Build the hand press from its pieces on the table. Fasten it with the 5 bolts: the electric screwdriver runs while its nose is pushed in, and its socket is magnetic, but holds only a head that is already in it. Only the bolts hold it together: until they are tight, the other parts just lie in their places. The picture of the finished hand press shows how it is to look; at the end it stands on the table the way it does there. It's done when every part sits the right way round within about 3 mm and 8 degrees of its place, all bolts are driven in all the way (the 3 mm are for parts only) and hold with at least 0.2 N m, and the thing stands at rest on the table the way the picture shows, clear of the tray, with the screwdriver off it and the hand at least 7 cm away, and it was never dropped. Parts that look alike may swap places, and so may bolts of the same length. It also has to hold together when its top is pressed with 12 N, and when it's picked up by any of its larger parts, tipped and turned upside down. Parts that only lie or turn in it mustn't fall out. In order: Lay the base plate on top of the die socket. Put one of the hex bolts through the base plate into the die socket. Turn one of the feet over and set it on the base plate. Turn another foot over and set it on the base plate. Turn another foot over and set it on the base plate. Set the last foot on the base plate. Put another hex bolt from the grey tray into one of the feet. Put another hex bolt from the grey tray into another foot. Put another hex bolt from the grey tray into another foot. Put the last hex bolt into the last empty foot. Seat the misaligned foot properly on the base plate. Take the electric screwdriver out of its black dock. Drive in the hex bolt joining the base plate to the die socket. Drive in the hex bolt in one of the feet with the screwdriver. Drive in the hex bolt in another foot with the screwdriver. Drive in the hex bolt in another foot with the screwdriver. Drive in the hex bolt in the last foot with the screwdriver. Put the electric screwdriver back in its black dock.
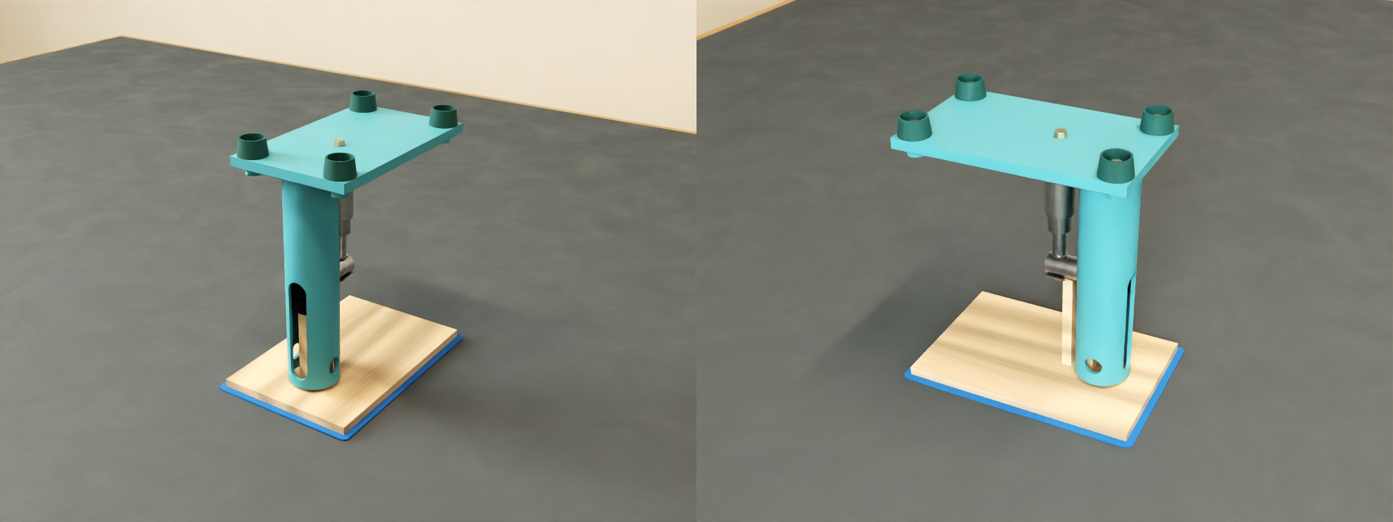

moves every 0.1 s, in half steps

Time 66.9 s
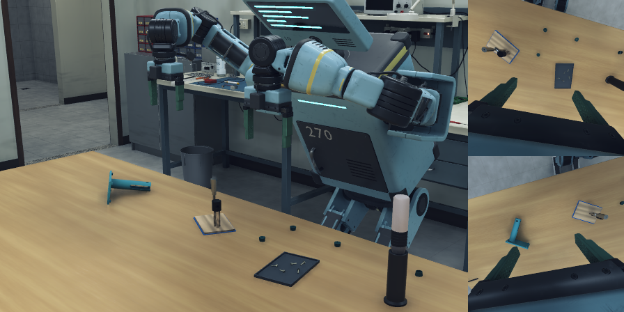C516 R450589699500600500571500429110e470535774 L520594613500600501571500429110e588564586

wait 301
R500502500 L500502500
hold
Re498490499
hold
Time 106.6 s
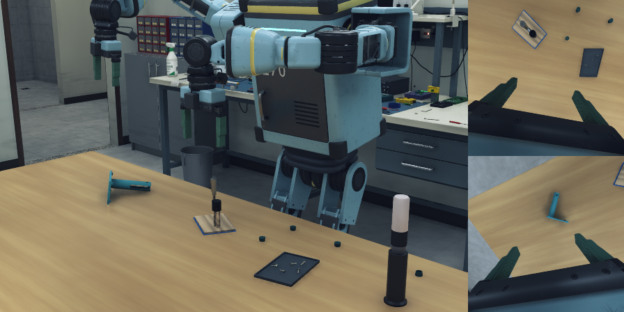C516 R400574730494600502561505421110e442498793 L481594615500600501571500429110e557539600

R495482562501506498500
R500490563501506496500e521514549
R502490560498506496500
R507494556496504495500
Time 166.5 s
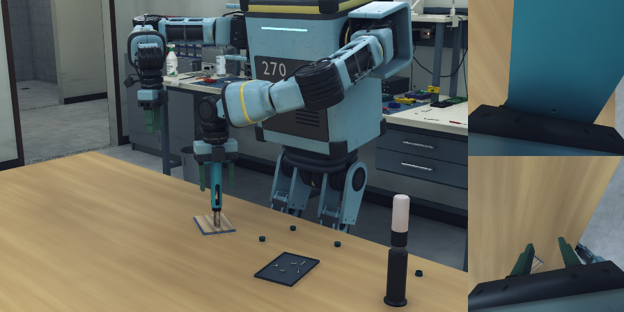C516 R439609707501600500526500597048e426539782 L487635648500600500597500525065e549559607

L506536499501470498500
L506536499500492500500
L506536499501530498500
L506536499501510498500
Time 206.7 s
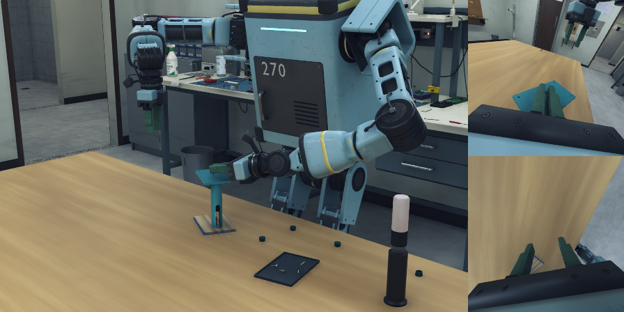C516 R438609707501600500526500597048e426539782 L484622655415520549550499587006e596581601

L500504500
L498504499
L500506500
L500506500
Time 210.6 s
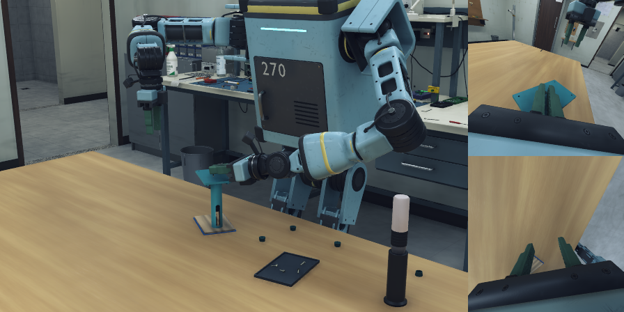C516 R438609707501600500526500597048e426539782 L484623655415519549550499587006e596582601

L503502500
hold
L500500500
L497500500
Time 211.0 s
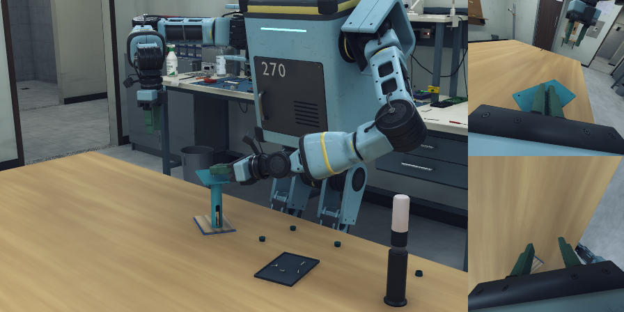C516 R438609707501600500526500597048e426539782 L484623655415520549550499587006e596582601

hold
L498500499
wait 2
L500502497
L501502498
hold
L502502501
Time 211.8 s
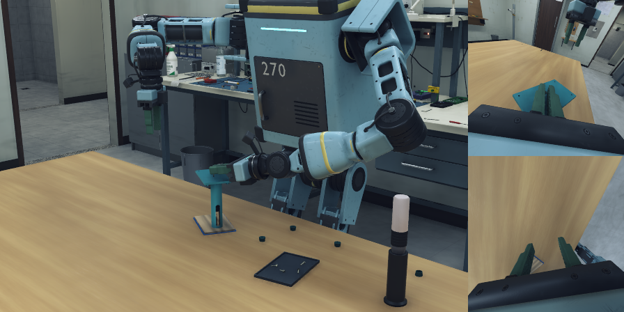C516 R438609707501600500526500597048e426539782 L484623655415520549550499587006e596581601

hold
L499500502
hold
hold
L497500500
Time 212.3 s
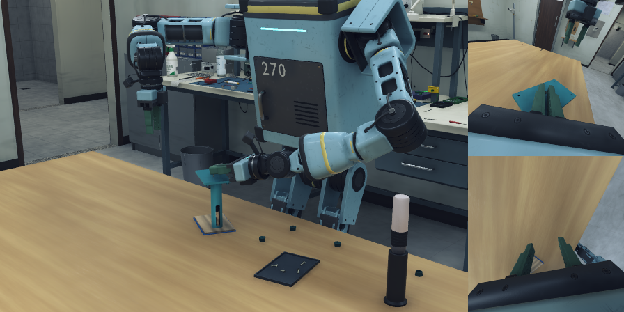C516 R438609707501600500526500597048e426539782 L484623655415520549550499587006e596582601

L498500499
hold
L500502500
hold
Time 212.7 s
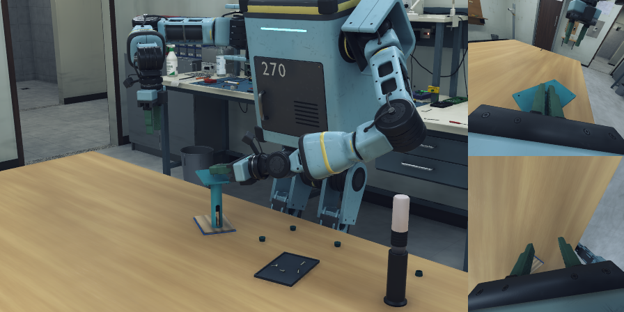C516 R438609707501600500526500597048e426539782 L484623655415520549550499587006e596582601

L500504500
hold
hold
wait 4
L500502500
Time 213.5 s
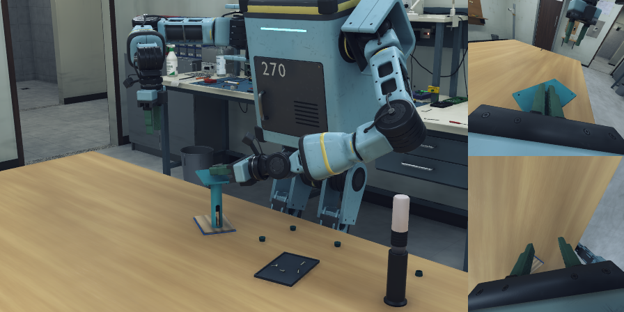C516 R438609707501600500526500597048e426539782 L484624655415520549550499587006e596582601

L500504500
L500506500500500500514
L500504500500500500507
L500500500
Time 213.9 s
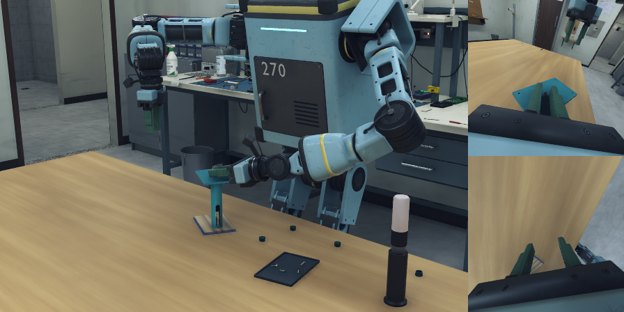C516 R438609707501600500526500597048e426539782 L484625655415520549550499587013e596582601

hold
hold
hold
hold
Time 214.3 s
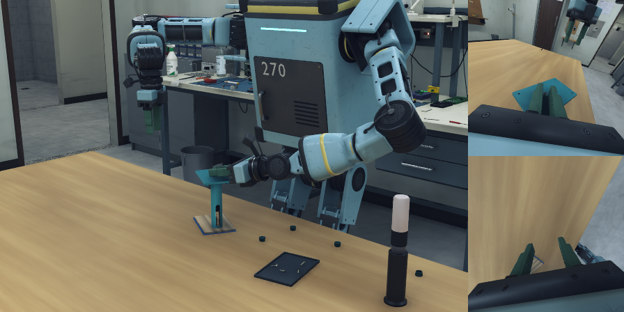C516 R438609707501600500526500597048e426539782 L484624655415520549550499587013e596582601

hold
hold
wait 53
L501494498
L501484498
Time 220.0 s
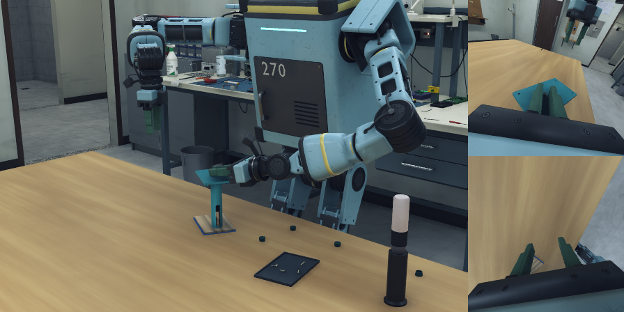C516 R438609707501600500526500597048e426539782 L484624655415520549550499587013e596582601

L513474493
L531472483500500500505
L546474473496498495500
L555478464493498487500
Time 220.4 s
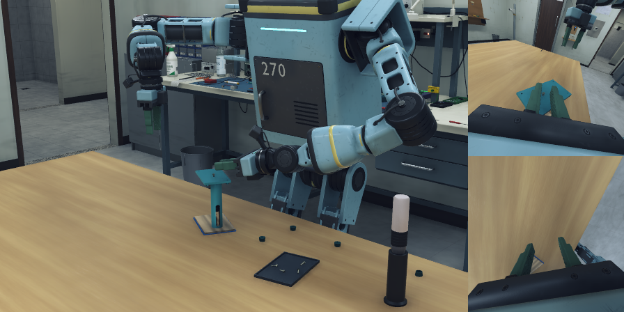C516 R438609707501600500526500597048e426539782 L490618652415522548549499587018e602576598

L556492460486496472500
L549510457479492461505
L543526457475490453500
L538534461475490450503
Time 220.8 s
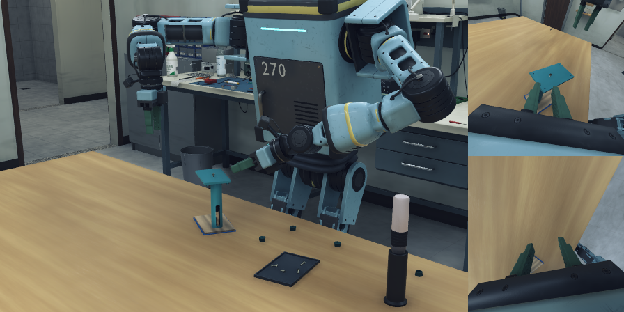C516 R438609707501600500526500597048e426539782 L501620643422549539544499590023e608561593

L534538463476490449500
L531540466476490446503e457456487
L530542468476490446500
L529544469477490447500
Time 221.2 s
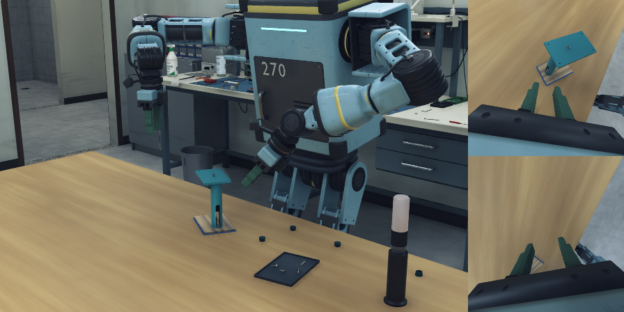C516 R438609707501600500526500597048e426539782 L507627636441577524537499593029e601552591

L528546471480490447500e426476498
L528548471481490445500
L525554474480490447500
L523562477482490448504
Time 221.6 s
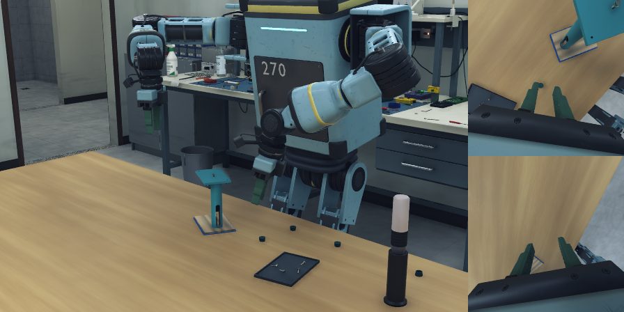C516 R438609707501600500526500597048e426539782 L514639629480598507529499596029e584549591

L518568483488492460500
L510574493493496477500e445532519
L504566498497498490497
L500548500
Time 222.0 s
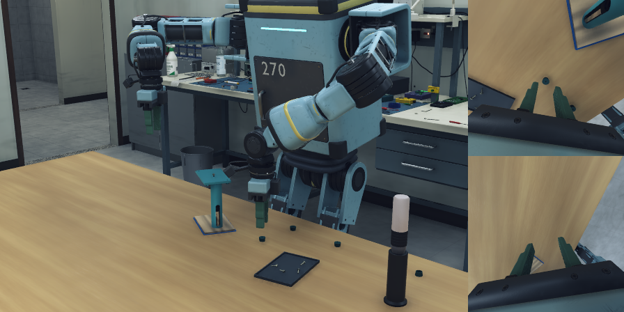C516 R438609707501600500526500597048e426539782 L517654627500600501525500597030e572555595

L500528500
hold
hold
hold
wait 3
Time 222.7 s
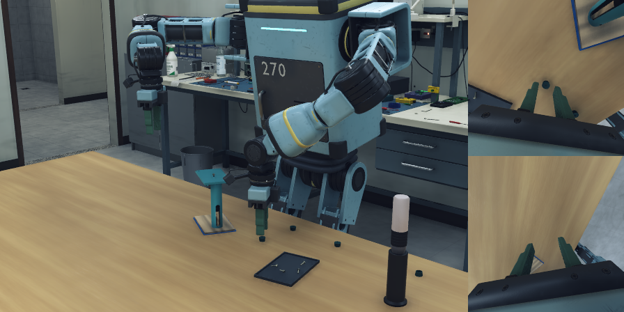C516 R438609707501600500526500597048e426539782 L517657627500600500525500597030e572557595

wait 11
L500502500498500499503
L503510500
L504518498500500500496
L504522498
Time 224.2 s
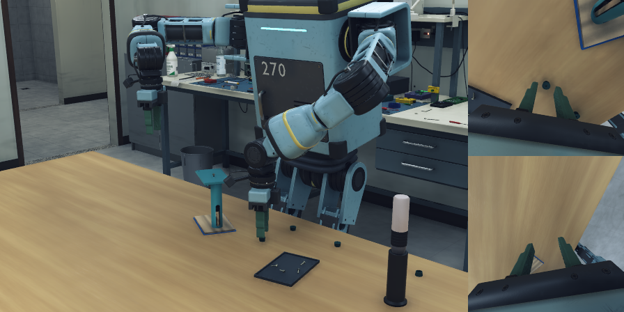C516 R438609707501600500526500597048e426539782 L517659627500600500525500597031e571559596

L504522498
L501514498
hold
hold
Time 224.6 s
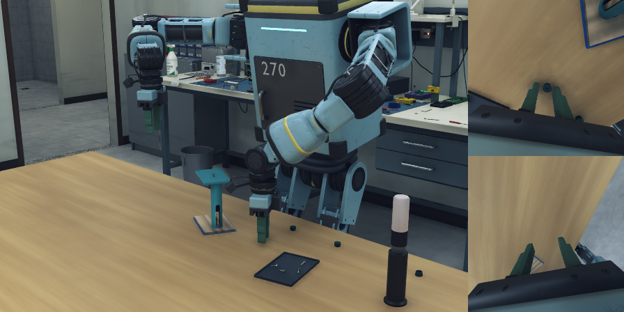C516 R438609707501600500526500597048e426539782 L518662626500600500525500597028e571561596

L499500502500500500472
hold
hold
hold
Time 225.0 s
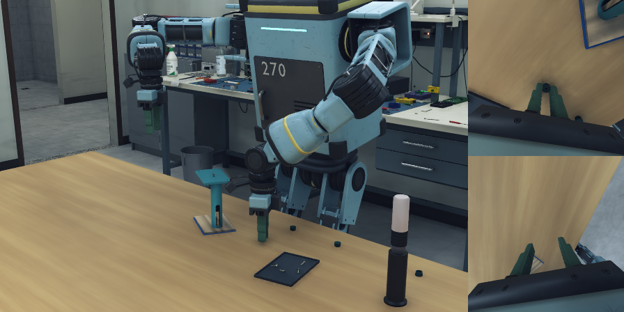C516 R438609707501600500526500597048e426539782 L517662627500600500525500597015e571561596

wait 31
R502498497500500500496 L500498500
R515490484499502492500 L501486498
R527480468495506481497 L500468500502502501500
R539472452489512469500 L494446505502504507500
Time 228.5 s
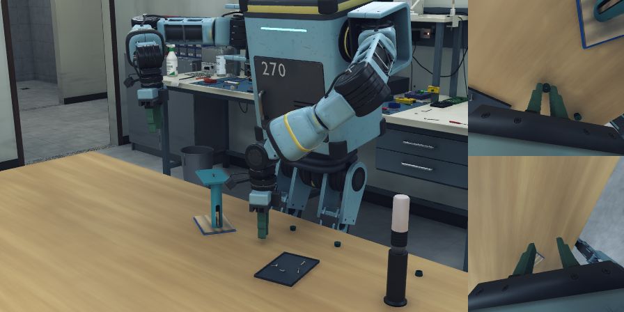C516 R441606703508600498528500596042e426539780 L517659627499600500526500597015e572559596

R547468443486516459497 L485430509503504515500e525458484
R546464440484516452500 L469420517509508527500
R542466442481516450500e499508494 L458416525514514538500
R540466445478518450500 L452418529517518546500
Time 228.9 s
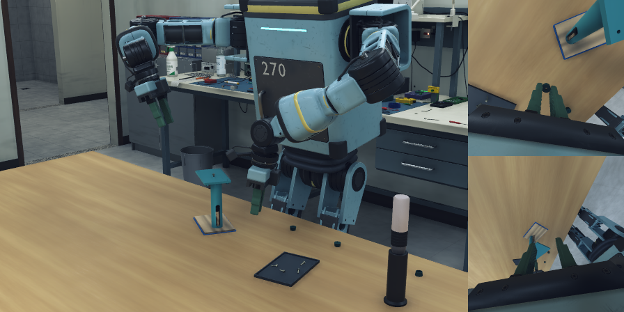C516 R451599691539591484539499592039e425541776 L512642630481598507532500595015e580551592

R539466446475518453496 L451422528519518547500
R536468447474518452500 L455430529522516547500
R531464446471518452500 L456430527522516547500e548494494
R529464446471518455500 L460432522525518547500
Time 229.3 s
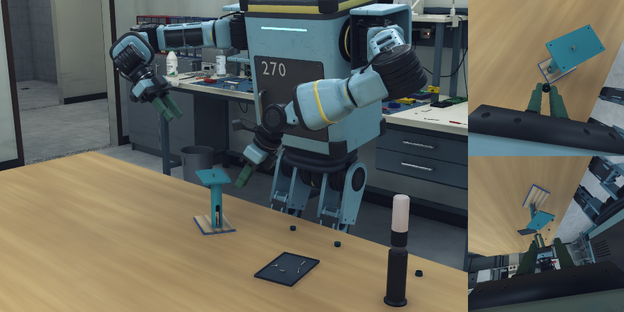C516 R459592679564567462551500586035e426547777 L502626636450583524544500590015e592549590

R527466445471518455494 L461432521526518545500
R523470450472516461500 L468440516524514538500e523502500
R517476458476514469500 L473448512521512531500e522518501
R513478460476512472496 L474452510520512530500
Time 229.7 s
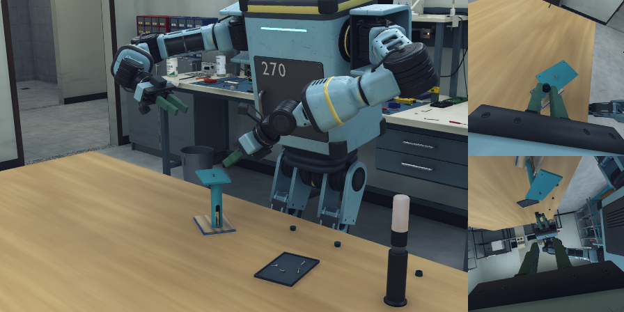C516 R464585668573538443561500579029e426555776 L494613640433560544554499584015e597549590

R509482456478512473500 L474450508520512530500
R503486454478512473500e515566481 L474446508521512531500
R499494456478510476500e523578480 L475438503524514534500e521576521
R496508462480510480500 L475428496529516535500
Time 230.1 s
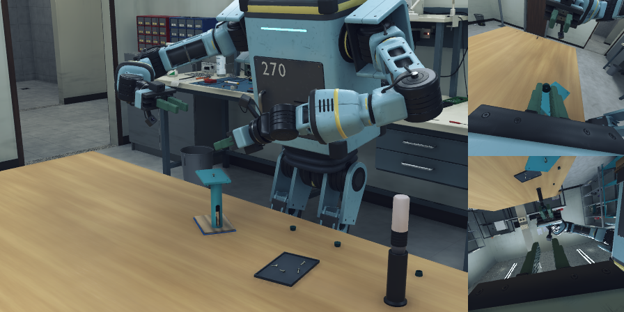C516 R465582659573513433567500574025e430568772 L489601641426536558561499579015e603564594

R502512461483508482500e528572476 L478422486530516536500
R523510457488506486500e530572468 L486436472527512531500
R536502457492504494500e527556465 L492454468520510523500
R535498464e522538469 L489472481515508517500
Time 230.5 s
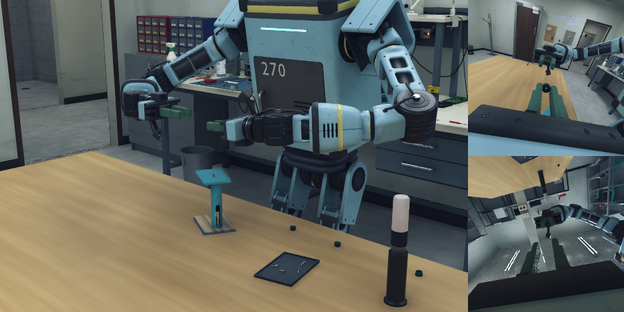C516 R469583650571500429571500571025e435582766 L485587635427508568569500573015e602576598

R524502475 L478490506510504510500
R511502489 L464498528506502505500
L459500537503502502500
L466502534
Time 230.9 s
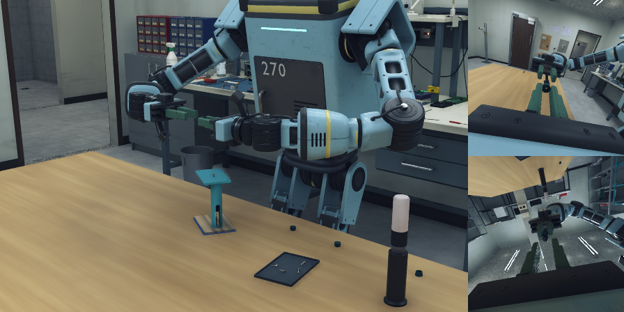C516 R472584647570500429571500570025e437585763 L479585639429500571571499571015e595581601

L477500523
hold
L498500503
hold
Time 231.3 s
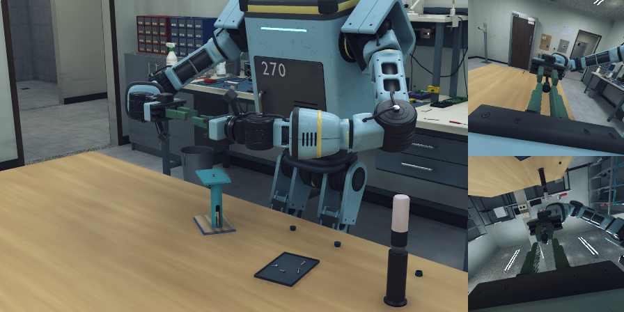C516 R472584647570500429571500570025e437585763 L476585642429500570570499571015e592582601

hold
hold
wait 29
R504502495
R509504489
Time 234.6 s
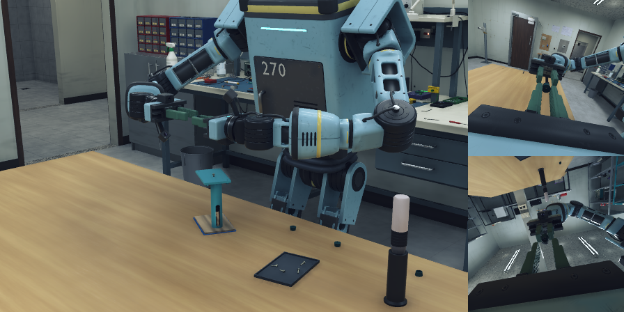C516 R473584646570500429571500570025e437585762 L476586642429500571571499571015e592582601

R511502486
R511500486
R510500487
R507500490
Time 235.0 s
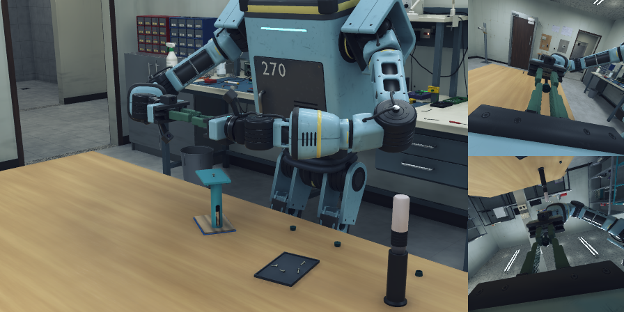C516 R475584643571500429571500571025e438586760 L476586642429500571571499571015e592582601

R506500492
R505500494
R504500495
hold
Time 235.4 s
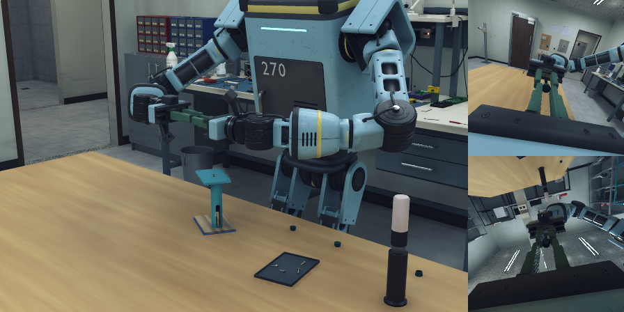C516 R476584642570500429571500570025e438586758 L476586642429500571571499571015e592582601

L500500500
hold
hold
hold
R503500500
hold
R504500498
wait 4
R503500500501500498476
hold
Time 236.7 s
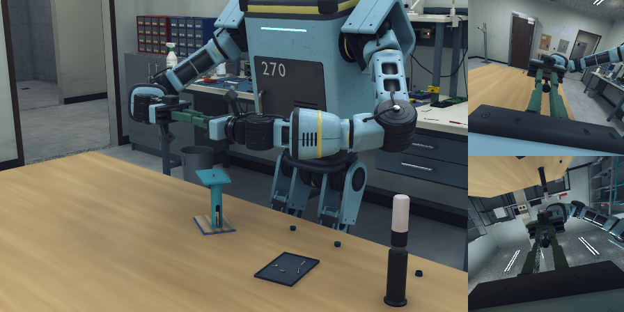C516 R476584642570500429571500570016e438586758 L476586642429500571571499571015e592582601

R501500498500500500500
hold
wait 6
L499500502500500500515
L499500502500500500508
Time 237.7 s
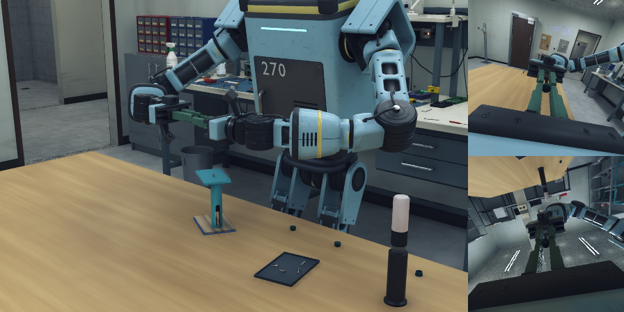C516 R476584642570500429571500570014e438586758 L476586642429500571571500571015e592582601

hold
hold
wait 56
R492498507 L508500493
R482498517 L519500482
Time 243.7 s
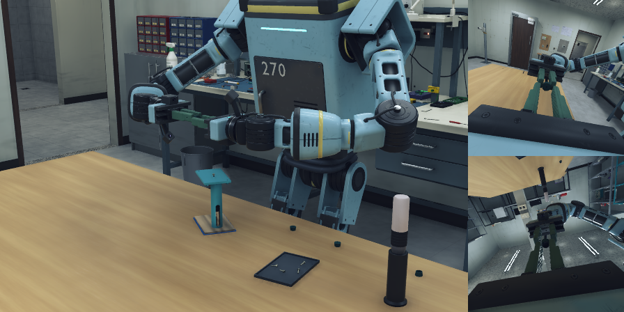C516 R475584643570500429571500570014e438586759 L477586641429500571571499571023e592582601

R476504527506496505500 L538502464495502496500
R476510535513488513500 L556506450492504491500
R485514536519480522500 L570512442479510481500e550438471
R494522538522474530500 L576522447466516472500
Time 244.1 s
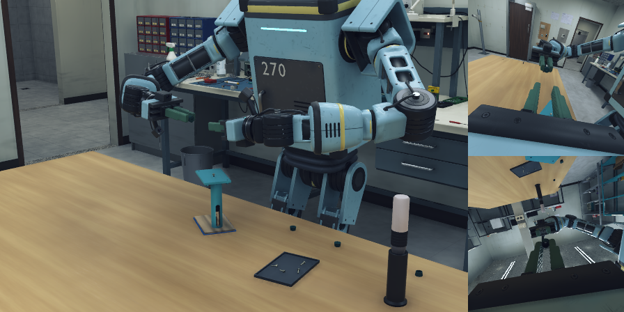C516 R471586650577515438563500578014e434580762 L490587630434515573574500567023e602574597

R502526537526470535500 L571526454460518467500
R506528535525470537500 L565528462457518464500
R508528532524470538500e482446471 L562528465454518465500
R511528529522470540500 L561528466454518467500
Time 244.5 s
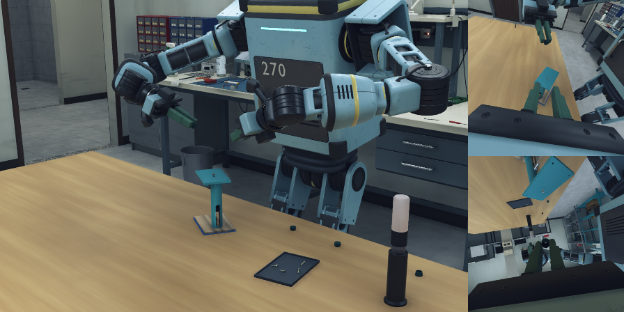C516 R473592658579546461544501590014e429569757 L504593622452553570582500557023e607559593

R509528525520472540500 L561526466455518470500
R506532525517472541500 L560528468454520472500
R507526523514470544500 L558524467451520472500
R506524522511470544500 L561524466450518474500
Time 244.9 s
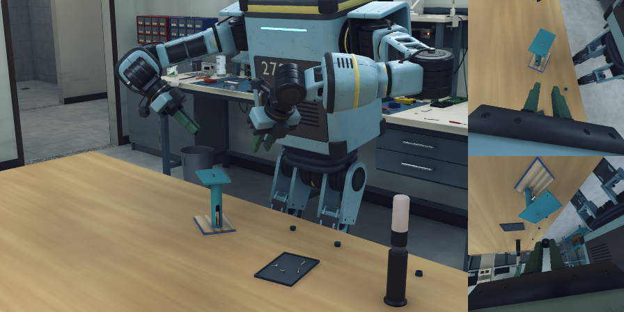C516 R474599663566573484524500597014e428561750 L517599615475582551589500545023e608551591

R505526519509470545500 L562524465450518477500
R504528518507470543500e499466462 L564524466450518479500
R505528516504470544500 L568524464449518481500e520476500
R505528514501472544500 L570526461452518483500
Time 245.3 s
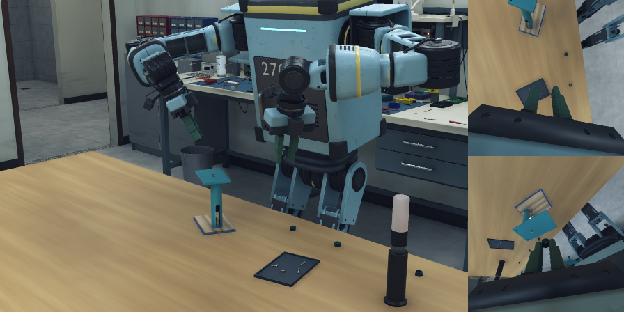C516 R475605667541591499501500600014e428554741 L532605608493598518595500532023e611545591

R503530512500472546500 L562522465460514487500
R501532511499472544500 L552520475472510491500
R501536508495472542500 L532514484484506495500
R500538507494474538500 L512506494
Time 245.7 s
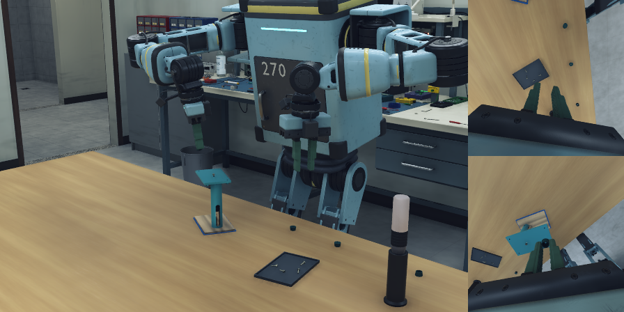C516 R475612669509600502480500598014e430551734 L541608603499600500597501526023e617544592

R499546504495482526500
R499552502496492512500
R500550500
R498538499500500500500
